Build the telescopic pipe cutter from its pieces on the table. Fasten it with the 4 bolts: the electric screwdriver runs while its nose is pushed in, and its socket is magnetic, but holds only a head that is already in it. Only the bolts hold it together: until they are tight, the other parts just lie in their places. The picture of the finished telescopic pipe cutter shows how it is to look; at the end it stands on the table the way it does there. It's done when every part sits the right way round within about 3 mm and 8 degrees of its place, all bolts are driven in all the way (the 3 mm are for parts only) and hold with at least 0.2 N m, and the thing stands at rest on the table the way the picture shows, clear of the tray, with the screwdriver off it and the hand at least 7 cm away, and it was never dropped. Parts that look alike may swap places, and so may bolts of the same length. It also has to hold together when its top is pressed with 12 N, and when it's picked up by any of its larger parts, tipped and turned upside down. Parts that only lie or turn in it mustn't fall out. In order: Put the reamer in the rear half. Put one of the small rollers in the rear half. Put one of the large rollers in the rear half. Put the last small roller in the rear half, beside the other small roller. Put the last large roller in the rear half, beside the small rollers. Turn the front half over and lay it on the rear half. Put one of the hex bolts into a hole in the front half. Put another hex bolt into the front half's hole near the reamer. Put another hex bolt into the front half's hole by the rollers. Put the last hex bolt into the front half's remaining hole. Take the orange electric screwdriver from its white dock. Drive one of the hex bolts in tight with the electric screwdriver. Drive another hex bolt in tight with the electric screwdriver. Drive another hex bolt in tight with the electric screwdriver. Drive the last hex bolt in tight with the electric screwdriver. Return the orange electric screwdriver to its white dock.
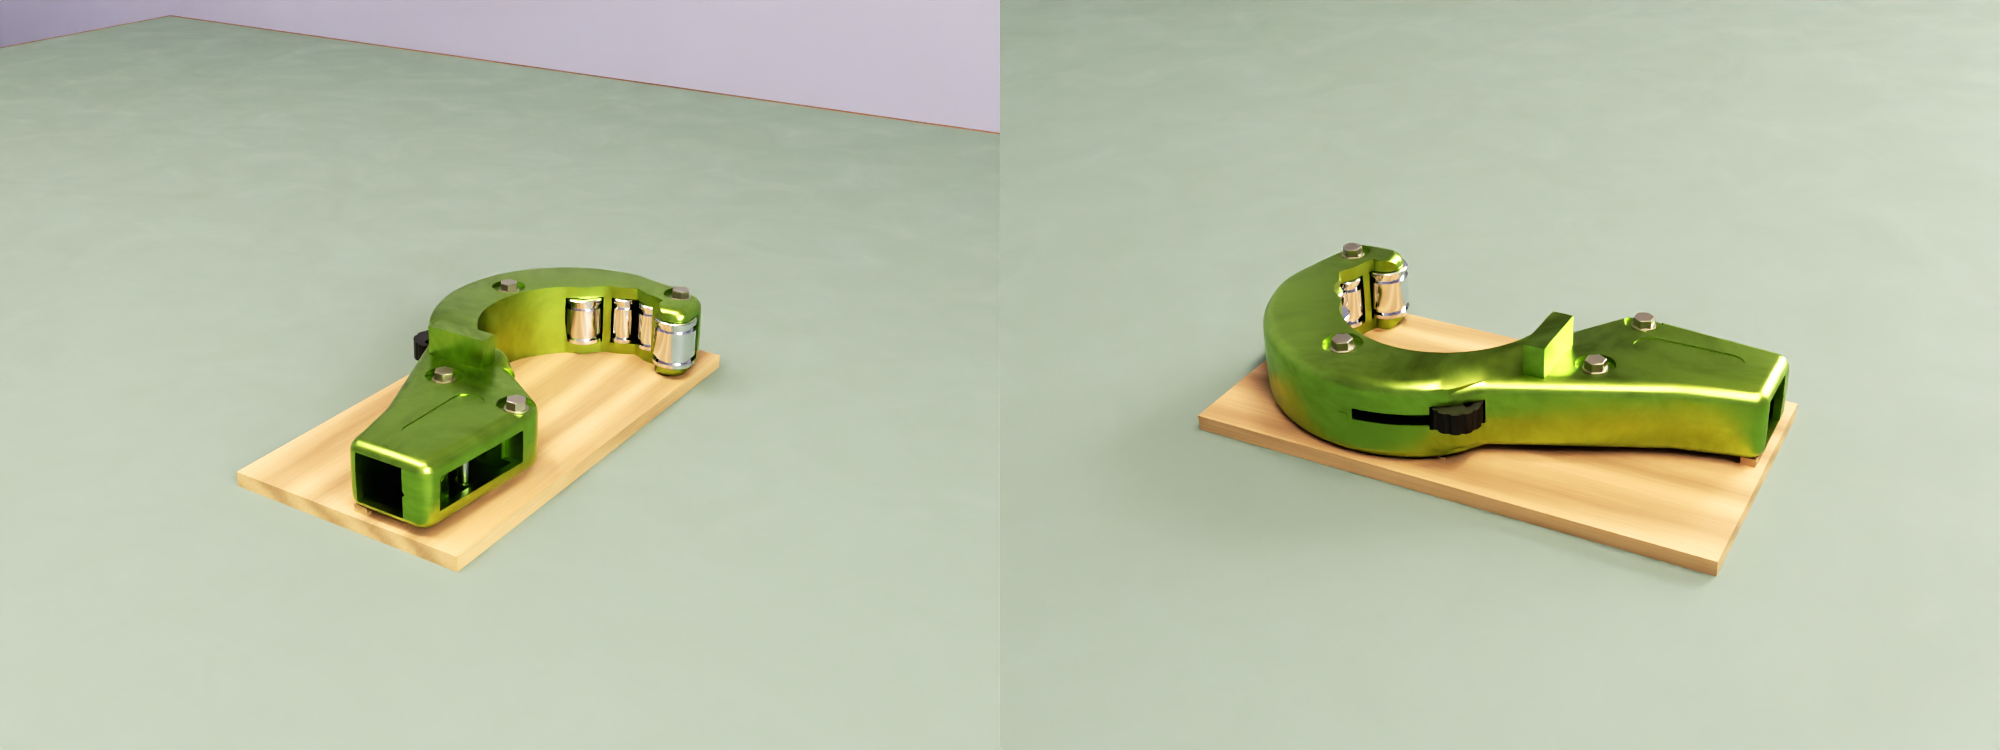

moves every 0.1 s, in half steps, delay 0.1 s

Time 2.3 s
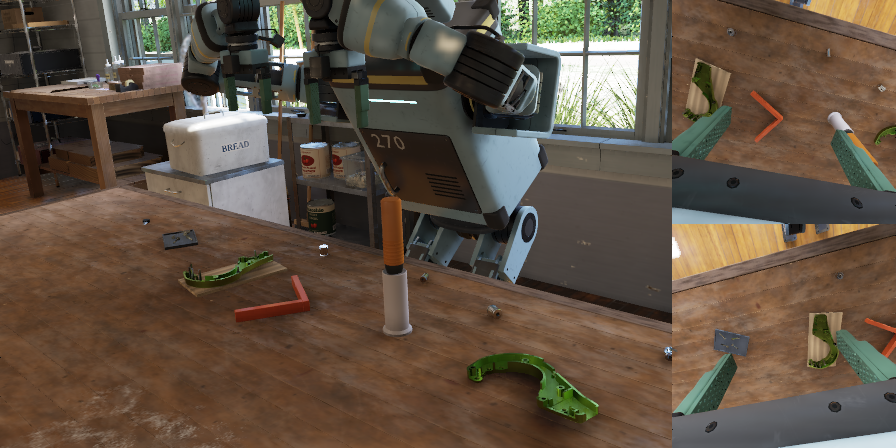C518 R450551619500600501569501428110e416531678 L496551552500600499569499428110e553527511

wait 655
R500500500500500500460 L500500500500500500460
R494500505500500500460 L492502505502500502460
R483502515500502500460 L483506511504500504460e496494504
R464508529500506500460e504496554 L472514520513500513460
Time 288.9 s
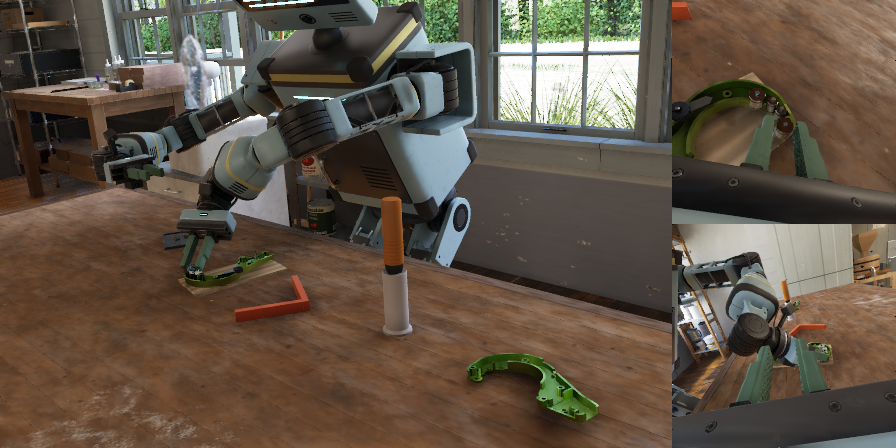C518 R392581623571500430430501429026e388576731 L416621572475562426405498531022e482554567

L500490502
L500476500
L502460498
L507438493500500498500
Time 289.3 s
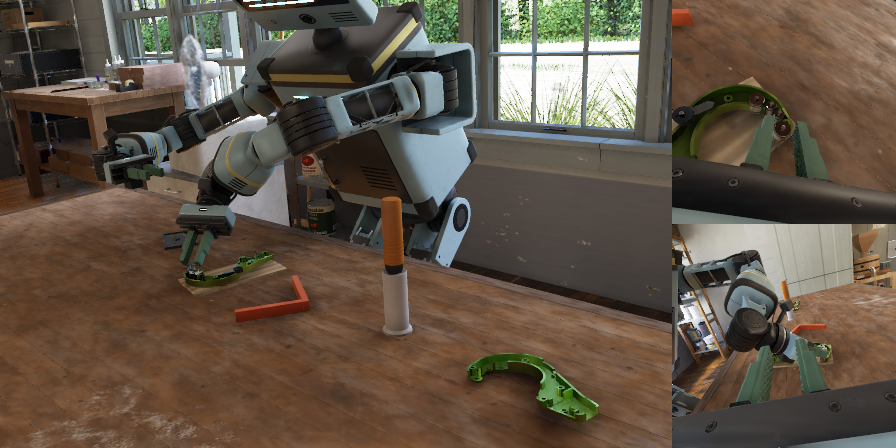C518 R392581623571500430430500429026e388576731 L416618572474562426405498531022e482552566

L511418485500502496500
L520408480502504494500
L526408478503506490500e533432467
L532410477501508486500
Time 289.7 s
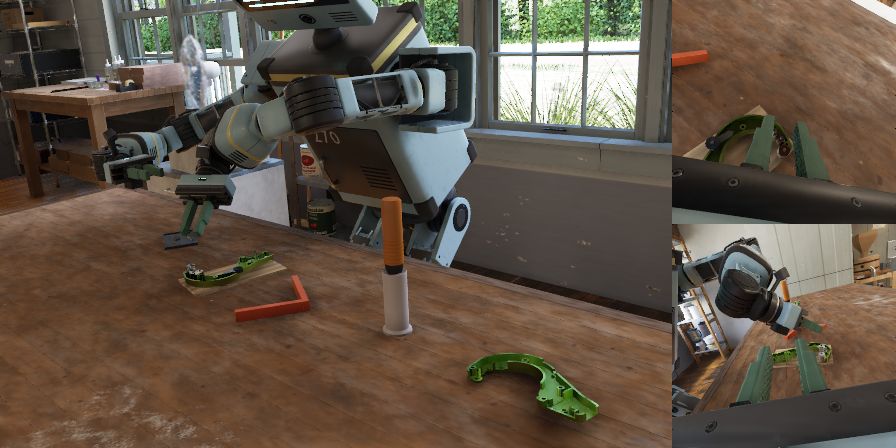C518 R392581623571500430430500429026e388576731 L420599569475564427406501534022e486542560

L536416473501510484500
L543418467503514482500
L547422462504516478500
L554424458504518476500
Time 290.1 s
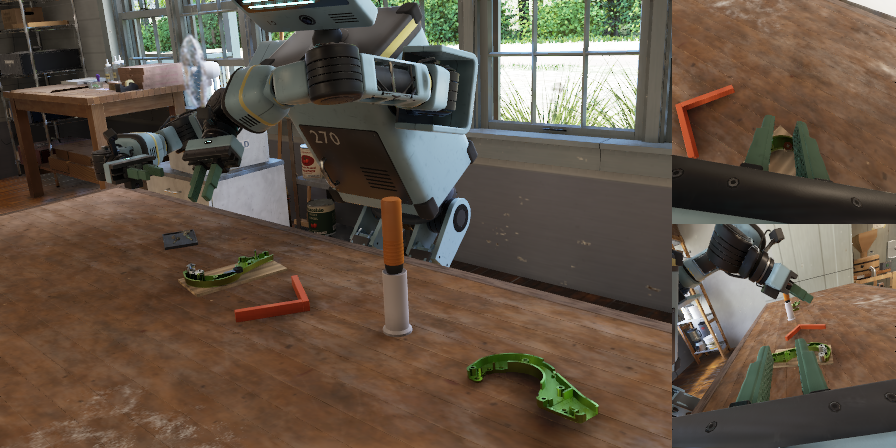C518 R392581623571500430430500429026e388576731 L429581562477568431410512542022e496528552

L558426457504520476500e577448466
L558430455504520476500
L558438453506520476500
L563448447506520476500
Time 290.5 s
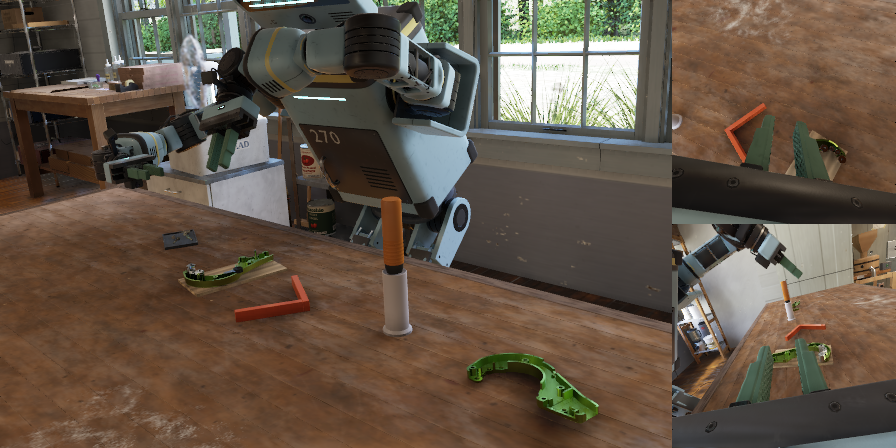C518 R392581623571500430430500429026e388576731 L441565553480575437421526556022e513517545

L569452441506522476527
L573456438506522478500e596488478
L573460436506522478500
L575466436506524478500
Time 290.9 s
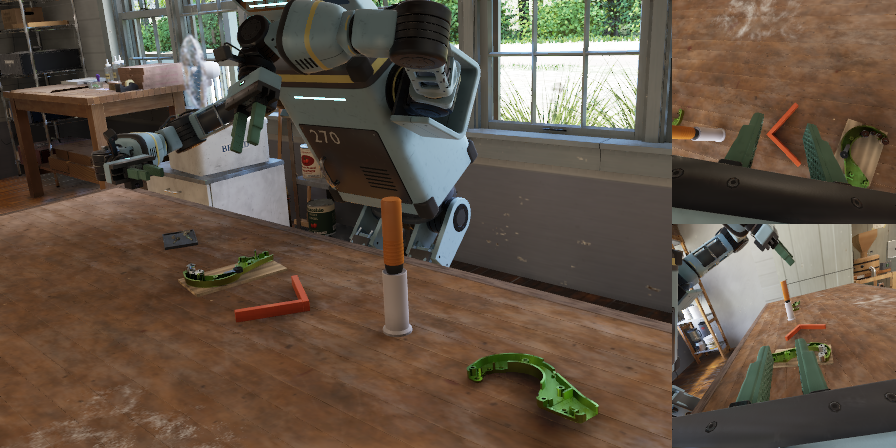C518 R392581623571500430430500429026e388576731 L457554540483581443437535569049e533514539

L580472434506524478500
L581480436506524480500
L579488438508524481500e582516499
L579492436508524481500
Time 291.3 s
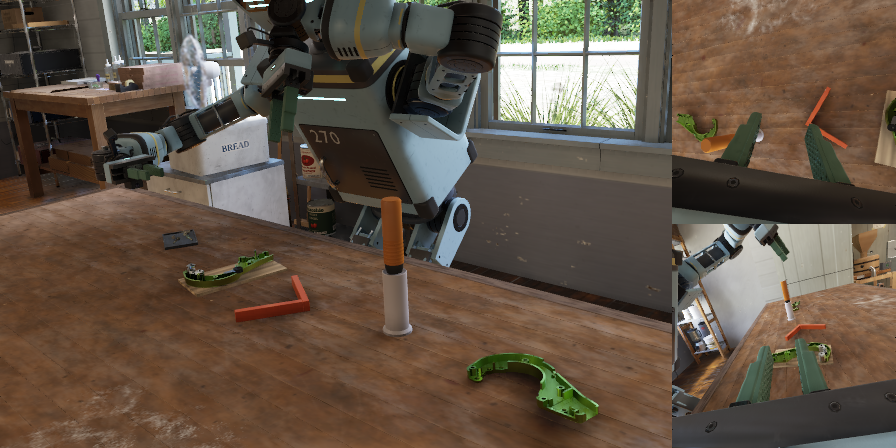C518 R392581623571500430430500429026e388576731 L475549526486586451457540581049e553516537

L577490436506526480500
L577494436508526481500
L577502436507526483500
L579506436507526483500e555520509
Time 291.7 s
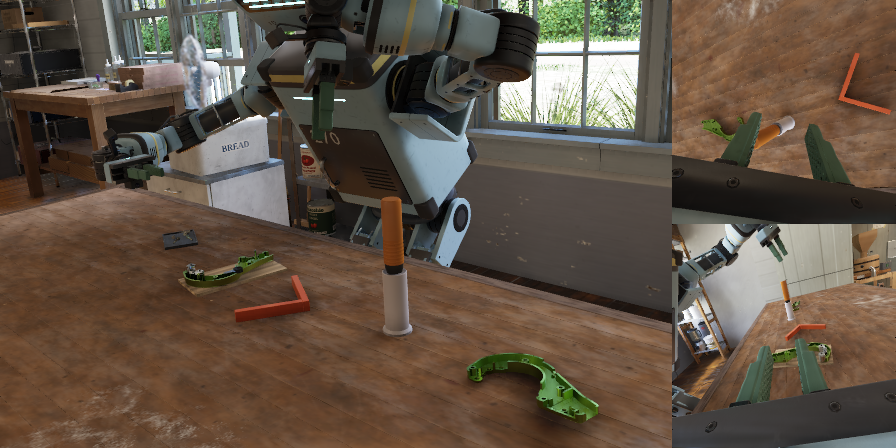C518 R392581623571500430430500429026e388576731 L492548512491591459480539590049e569521537

L583508439507526483500
L581512440507528485500
L579520442509528485500
L577522442509528485500
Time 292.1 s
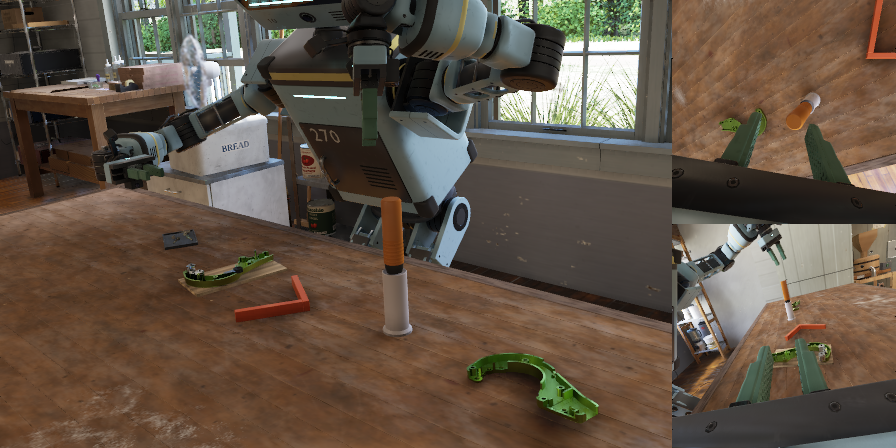C518 R392581623571500430430500429026e388576731 L510550498494594467504534594049e580526539

L573528442509528485500
L571534440509528487500
L567542437509528487500
L565548439509528487500
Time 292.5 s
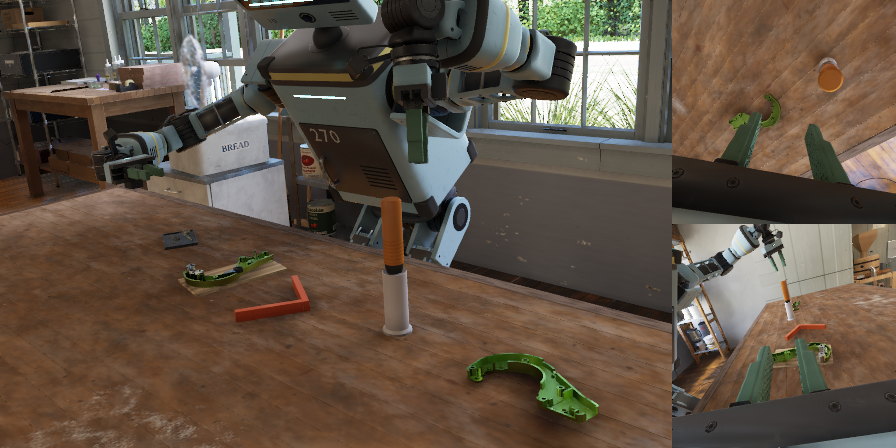C518 R392581623571500430430500429026e388576731 L527557485498597476527524593049e586531541

L565552445509528489500
L564558451509528489500
L560566453509528491500e498506498
L556574454511528491500
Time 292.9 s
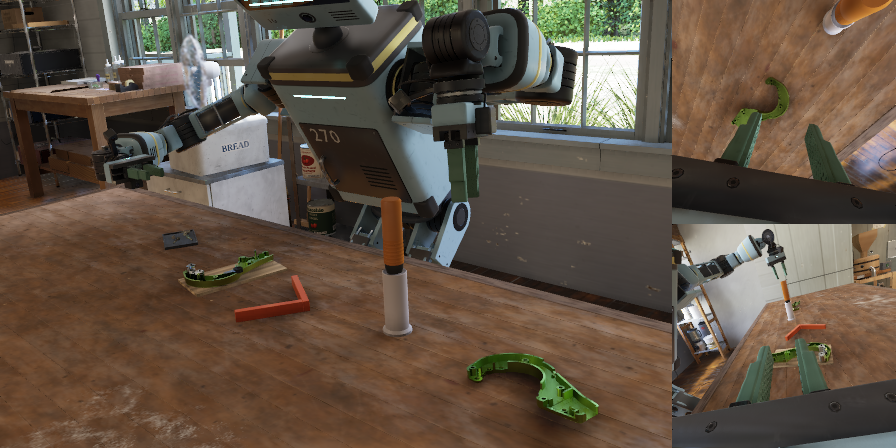C518 R392581623571500430430500429026e388576731 L541569473502599484548513587049e586534541

L554576456509524493500
L549584460507520493500
L543586463506518495500
L533590469504514496500
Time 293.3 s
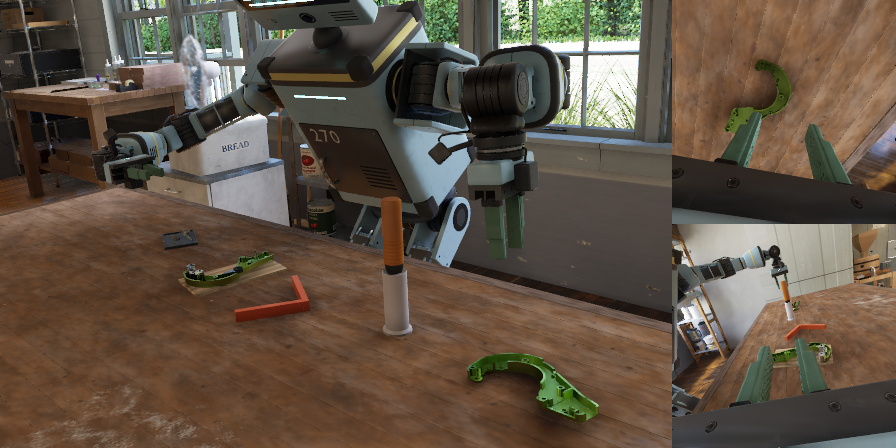C518 R392581623571500430430500429026e388576731 L552587464505599491563504578049e584537539

L524592472502510498500
L518584479502506498500
L513570487500504498500
L507548493
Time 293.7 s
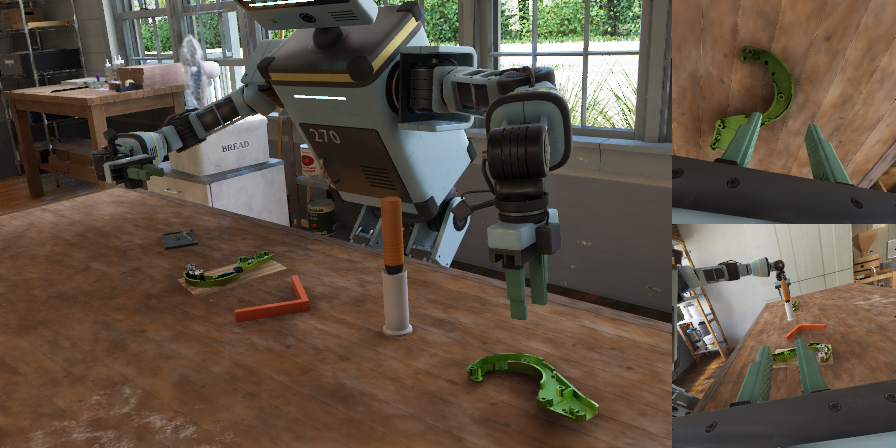C518 R392581623571500430430500429026e388576731 L558606459507600493568501573049e578543536

L504526498
L502510500
hold
L500500500
